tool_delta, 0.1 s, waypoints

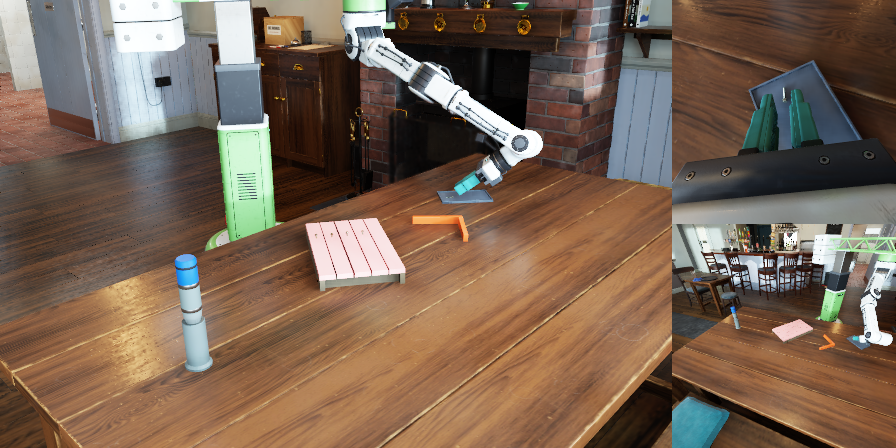R 346 589 1773, -76 61 21, 26 0 96, 18. Base. Camera 625, -1 36 93, 100 3 0

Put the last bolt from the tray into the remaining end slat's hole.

R502499511500500500494 B500500501
